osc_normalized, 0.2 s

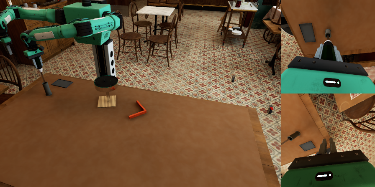R 508 -451 292, 0 0 -100, -26 -96 0, 12. L 559 -158 254, 0 -1 -100, 95 -30 0, 33. Base. Camera 1484 879 864, -78 -23 -59, -29 96 0

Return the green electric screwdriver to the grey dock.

[0.000, 0.000, 0.000, 0.000, 0.000, 0.000, 0.79, -0.001, 0.003, -0.208, 0.000, 0.000, 0.000, 0.99, 0.000, 0.000, 0.000]
